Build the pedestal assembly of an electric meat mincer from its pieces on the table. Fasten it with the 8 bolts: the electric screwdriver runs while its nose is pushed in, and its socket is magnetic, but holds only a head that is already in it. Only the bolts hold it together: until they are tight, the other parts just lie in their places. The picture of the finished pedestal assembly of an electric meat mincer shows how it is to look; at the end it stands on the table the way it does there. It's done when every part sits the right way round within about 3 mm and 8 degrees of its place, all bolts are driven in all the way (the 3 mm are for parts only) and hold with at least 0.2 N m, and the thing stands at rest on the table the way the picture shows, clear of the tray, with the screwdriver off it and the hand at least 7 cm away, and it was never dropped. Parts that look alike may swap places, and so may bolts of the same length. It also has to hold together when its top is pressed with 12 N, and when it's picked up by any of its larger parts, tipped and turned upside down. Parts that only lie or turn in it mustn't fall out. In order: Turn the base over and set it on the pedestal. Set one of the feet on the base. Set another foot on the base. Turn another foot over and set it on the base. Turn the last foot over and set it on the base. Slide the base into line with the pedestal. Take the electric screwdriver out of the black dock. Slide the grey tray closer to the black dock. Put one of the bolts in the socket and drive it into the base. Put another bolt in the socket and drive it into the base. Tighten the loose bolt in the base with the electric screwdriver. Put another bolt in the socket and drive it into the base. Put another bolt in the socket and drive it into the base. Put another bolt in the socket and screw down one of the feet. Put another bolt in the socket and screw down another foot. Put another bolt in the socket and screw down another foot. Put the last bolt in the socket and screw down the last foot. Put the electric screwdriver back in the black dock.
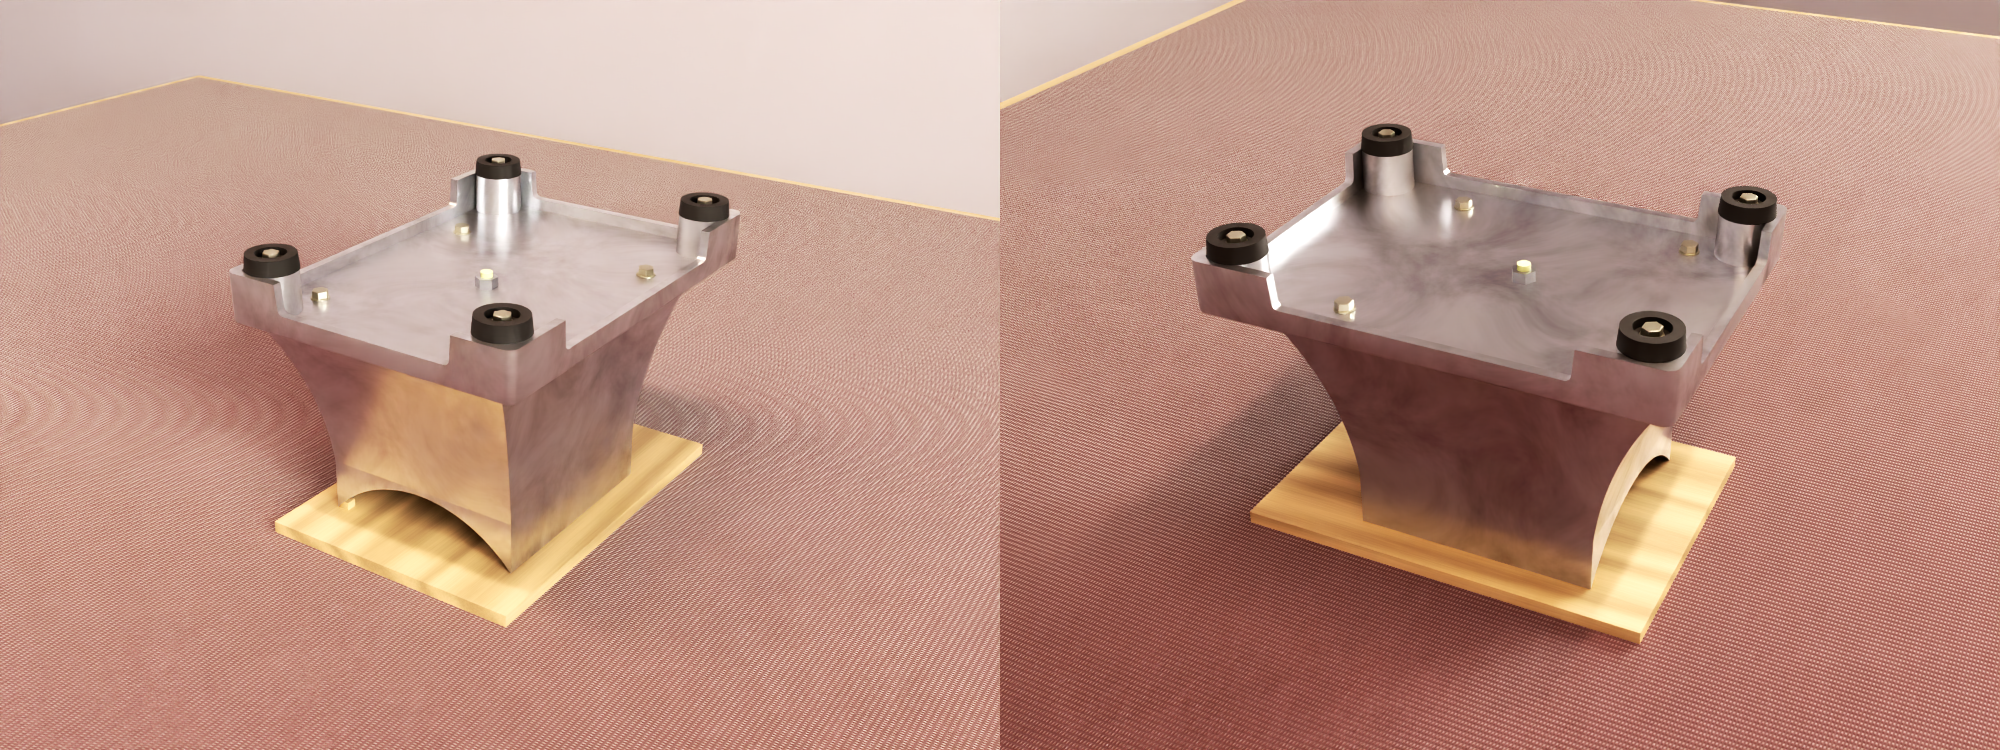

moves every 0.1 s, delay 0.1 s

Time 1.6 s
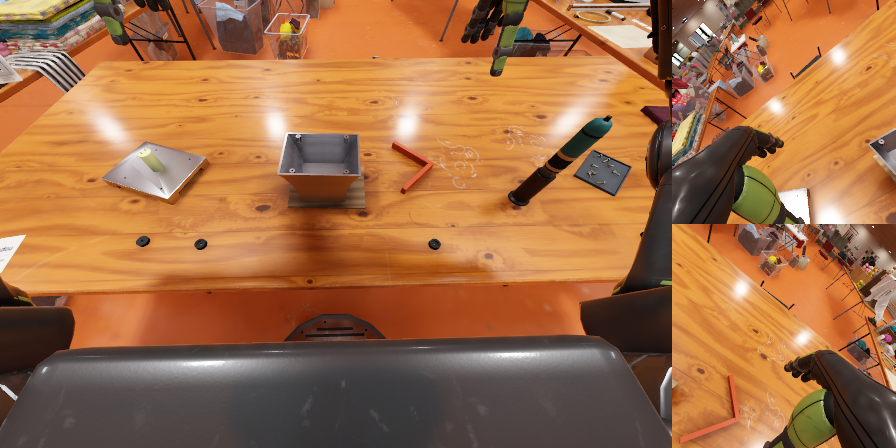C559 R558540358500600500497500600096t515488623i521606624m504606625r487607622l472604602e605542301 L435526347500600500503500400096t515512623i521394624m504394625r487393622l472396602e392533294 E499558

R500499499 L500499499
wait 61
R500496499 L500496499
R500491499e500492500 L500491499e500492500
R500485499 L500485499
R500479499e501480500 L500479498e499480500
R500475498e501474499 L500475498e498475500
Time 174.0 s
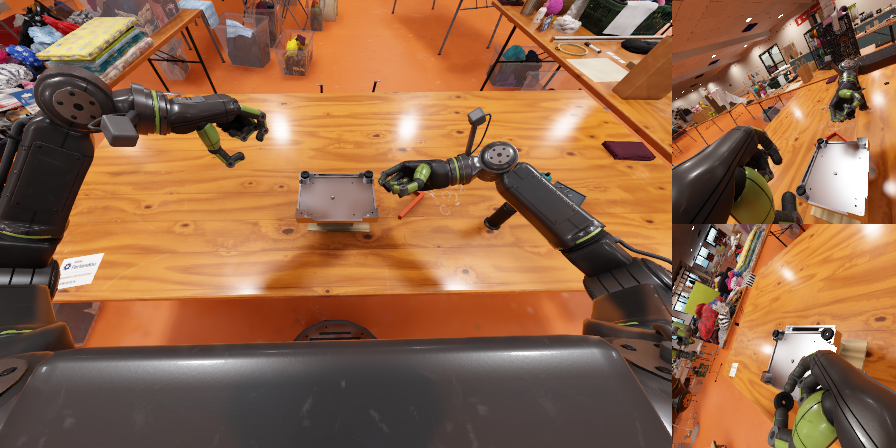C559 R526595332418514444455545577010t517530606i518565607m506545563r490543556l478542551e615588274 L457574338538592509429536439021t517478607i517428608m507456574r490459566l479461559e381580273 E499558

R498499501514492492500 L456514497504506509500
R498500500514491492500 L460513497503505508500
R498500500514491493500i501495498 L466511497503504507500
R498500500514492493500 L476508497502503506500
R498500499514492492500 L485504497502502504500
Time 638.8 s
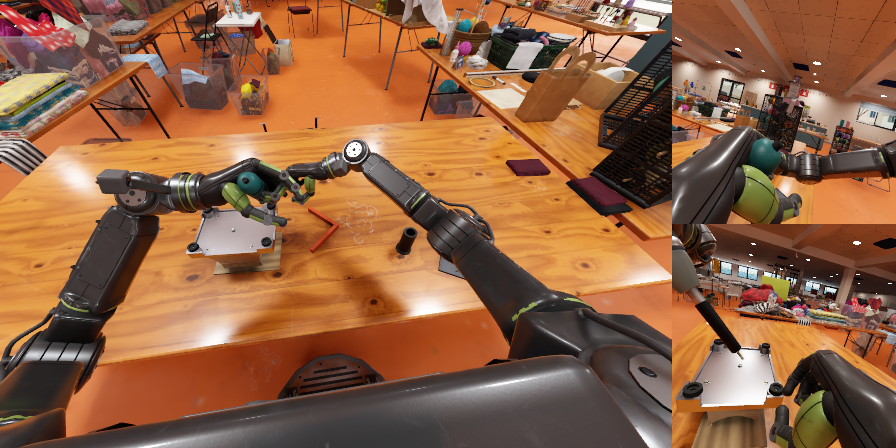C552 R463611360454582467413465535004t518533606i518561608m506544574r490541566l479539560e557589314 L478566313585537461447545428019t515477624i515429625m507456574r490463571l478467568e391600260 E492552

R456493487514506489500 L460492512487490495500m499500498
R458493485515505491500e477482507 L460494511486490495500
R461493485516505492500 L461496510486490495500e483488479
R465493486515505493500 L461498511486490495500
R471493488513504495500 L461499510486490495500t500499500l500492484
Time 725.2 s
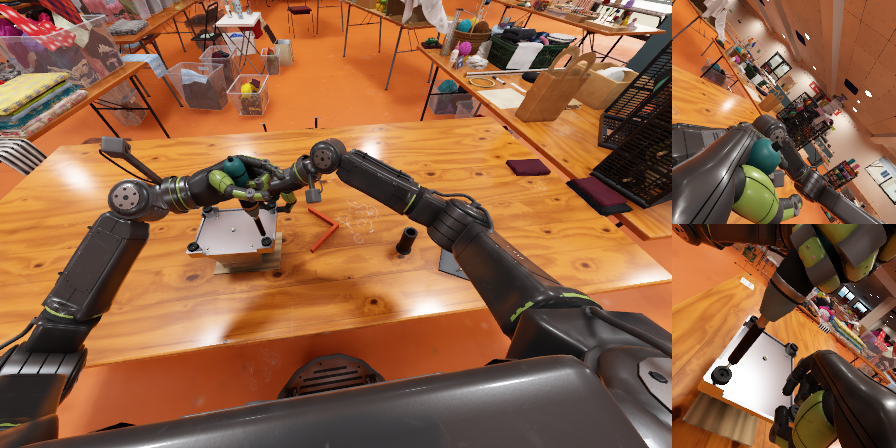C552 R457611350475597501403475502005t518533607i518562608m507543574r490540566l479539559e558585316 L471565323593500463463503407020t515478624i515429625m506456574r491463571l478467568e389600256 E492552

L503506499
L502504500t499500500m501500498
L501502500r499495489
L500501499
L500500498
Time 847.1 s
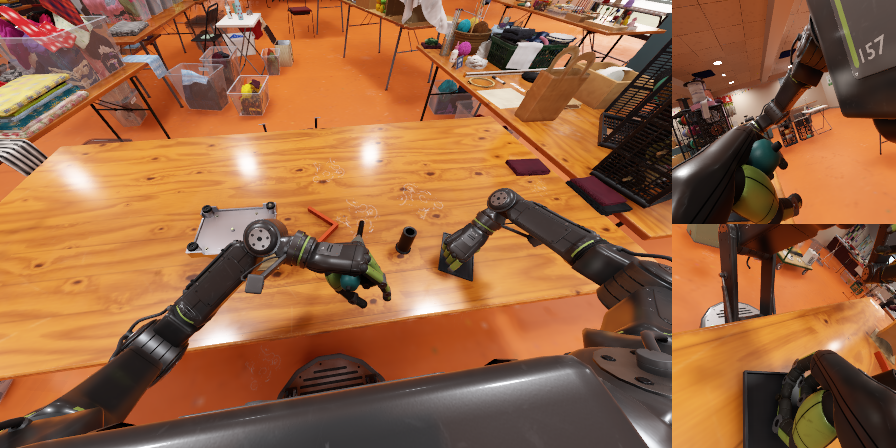C552 R588653332499600500418500442000t518541603i521554606m507544564r490541557l479541552e616582281 L516600287558571460421562496019t515477624i515429625m506456574r490463571l479467568e416615268 E492552

Rt501502500i499497499m500501501r500501500l500501500
Rt501499501i499499500m500500502r500500502l500500502 Lt500501500m501500498
Rm500499504r500499503l501499503
Rm500499504r500499503l501498503
Rt500503500r500499502e491524493 Lt501500500
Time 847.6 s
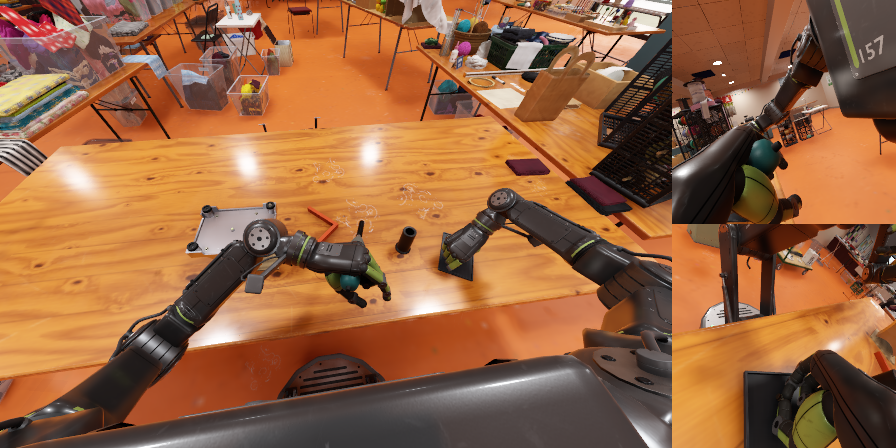C552 R588653332499600500418499442000t518539604i519554605m507544565r490542558l478541553e616582281 L516600287558571460421562496020t514478624i515429625m506456574r490463571l479467568e416615268 E492552

Ri500499500r500500501
Rt500504499i500498500
Rt501504499 Lt500499500
R500501498t501505498i501496499m500500499r500500499l500501499 Lm499500498
R500500498500500499500
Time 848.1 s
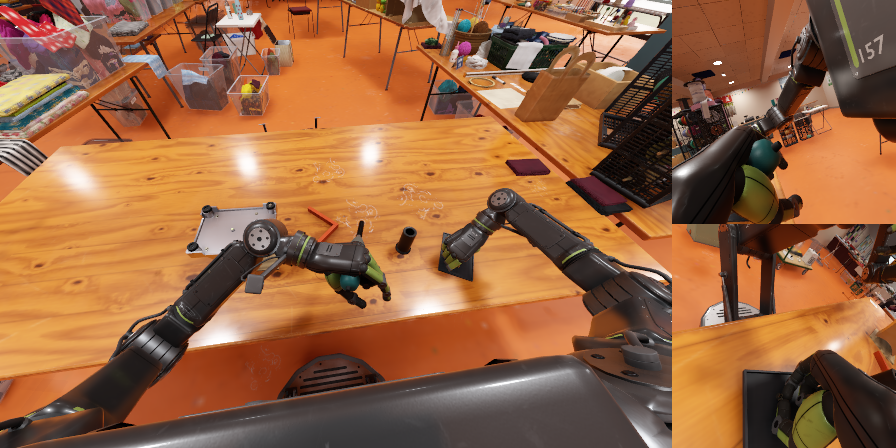C552 R588653333499600500418500442000t518539605i519554605m507544568r490541560l479540555e614587279 L516601287558571460421562496021t515478624i515429625m507456574r490463571l479467568e416615267 E492552

R499499498t501506497i501495498 Lr500495489
R499498498m500500499r500501499
R500497498
R500494499t500507497l500500499
R500491499i501494497
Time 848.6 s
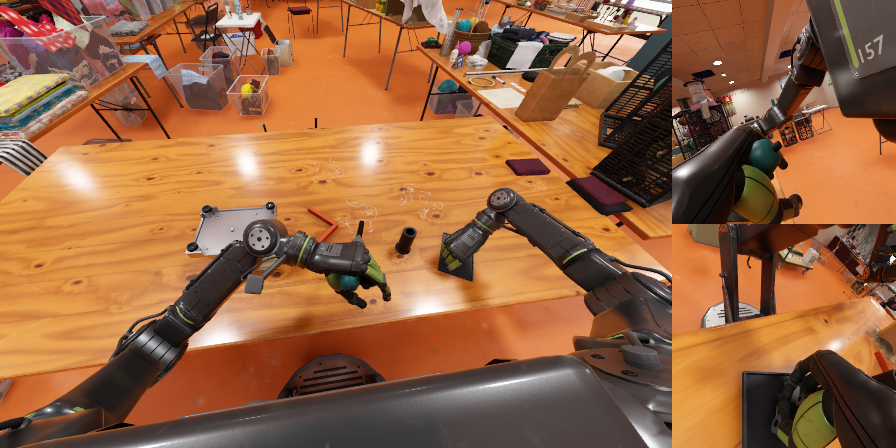C552 R588653332500600500418500442000t519540605i519554606m507544566r490542559l479541554e614587279 L515601287558571460421562496020t515478624i515429625m506456574r491463571l479467568e416615267 E492552

R499487499t500507496i501493496m500501499r500500499 Lm501500499
R498485498t500508496i501492496
R499480499i502491495m500501499
R500473499t501509495i502491495m500500499r500501499l500501499 Ll500494485
R498465499499501500500t501510494i500490493m500500498 Lm500500498
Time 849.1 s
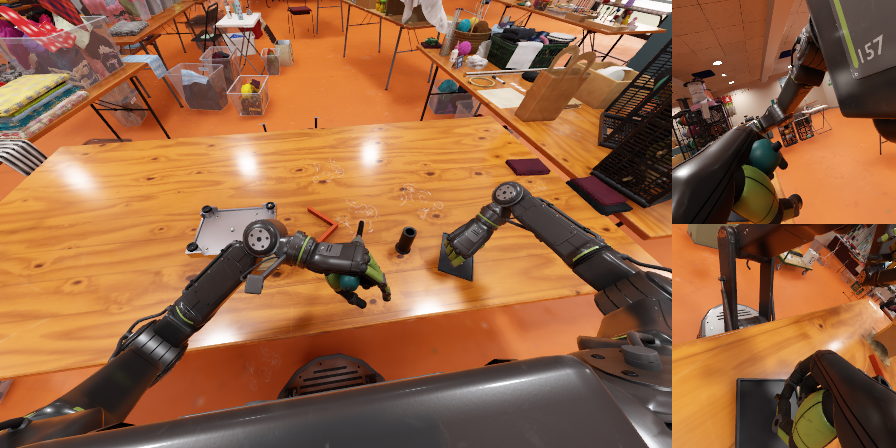C552 R588646332500600500418500442000t518541605i521554607m507545565r490542558l478541553e616584278 L515601287558571460421562496020t515478624i515429625m507456575r491463571l479467568e415615267 E492552

R493458499498501501500t502511494i496491494r499501498
R484457499497502503500t503507496i497493496r499500499
R474461499496503505500t504504498i498495497m500500501r500499500 Lm499500498
R466466499494504507500t504502499i498497498m500499503r500499502l501499502 Lr499495488
R462469500493504507500m500499504r500499503l501499503
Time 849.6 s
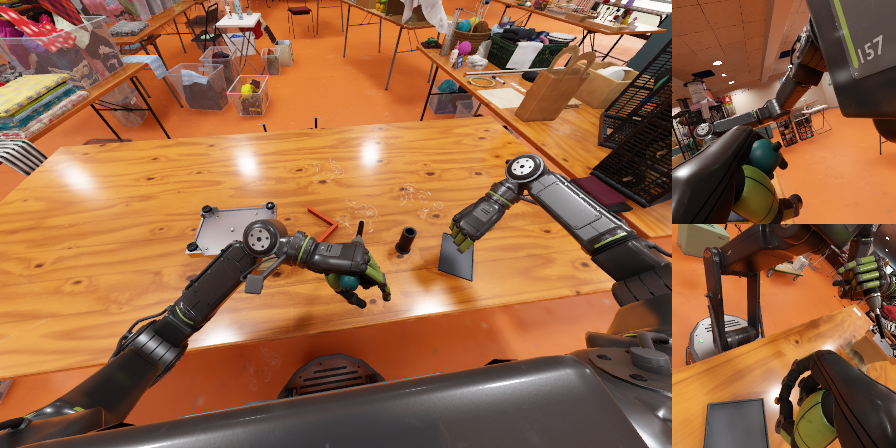C552 R581625332496600496417495445000t515541605i520553607m507545564r490543557l478542552e618579279 L515601287558571460421562496020t515478624i515429625m506456574r491463571l478467568e415615267 E492552

R460470500493504507500m500499504r500499503l501499503
R459471499493504507500t501505498 Lm500500498l501494484
R459472499493504507500i501495497m500500501e489503515
R460473501492505505500t501506498
R460475503491505503500t501506497i501494496m500501499r500500499l500500499
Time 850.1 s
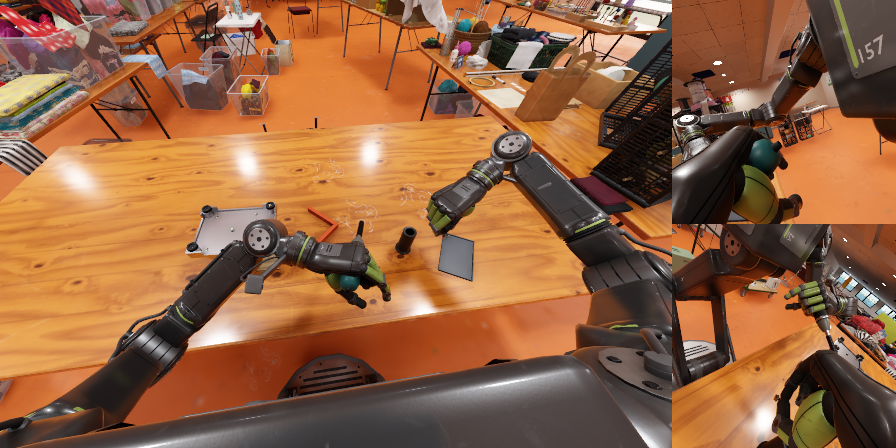C552 R560610331483597484415477453000t519540606i519554607m507543568r490541561l479540555e612582286 L515600287558571460421562496020t515478624i515429625m506457574r490463571l479467568e416615267 E492552

R460477504490505502500t501507497i501493496
R458479505489505500500t501507496i502493495m500501498r500501499
R456482507488505498500t501508496i502492495r500501499l500501499 Lm501500498
R458487510488506495500t501508495i502491494r500501499
R463492512488507491500t501509495m500500499r500500499
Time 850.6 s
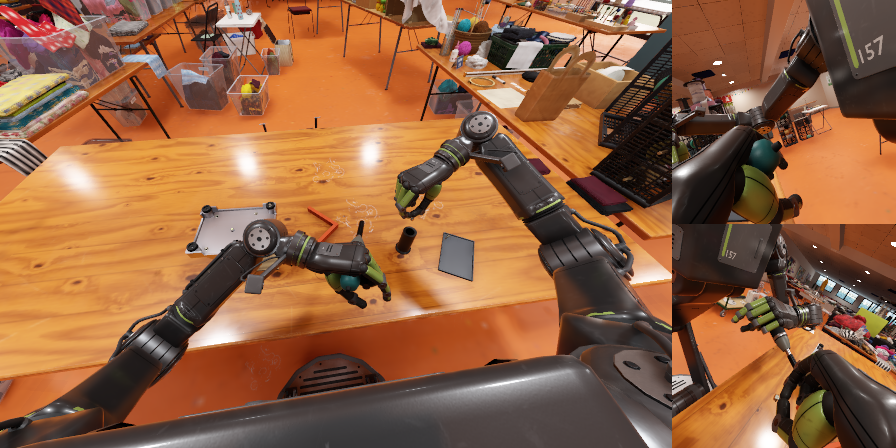C552 R537598334480592467411468467000t519541606i520554608m507545566r490542559l478540554e600584299 L516600287558571460421562496020t515478624i515429625m506457574r490463571l479467568e416615267 E492552

R468498511488507488500i500490493r500500499l500500499
R473503510489506487500t501510494i499489492m500500498r500500498
R479506509491506487500i500489492r500501498l500500499 Lm500499498
R484508508492506486500t502511494i501488492l500501499
R488511508493507485500m500500499 Lt499499501
